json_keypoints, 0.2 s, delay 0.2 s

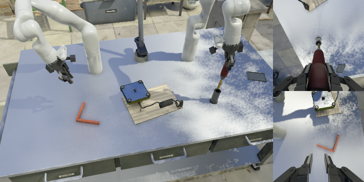R 360 -457 241, -1 35 -94, 100 0 -1, 31. L 475 344 295, 5 18 -98, -96 27 0, 38. Camera 1248 -285 1064, -66 13 -74, 20 98 0
{"right": {"points": [360.6, -498.4, 353.1, 334.1, -456.9, 240.7, 385.4, -456.6, 240.4]}, "left": {"points": [468.6, 321.8, 413.1, 446.7, 351.4, 295.3, 502.5, 335.9, 295.2]}}

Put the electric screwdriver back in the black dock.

{"left": {"points": [469.8, 321.6, 391.5, 466.2, 346.1, 273.6, 485.5, 340.8, 273.6]}}
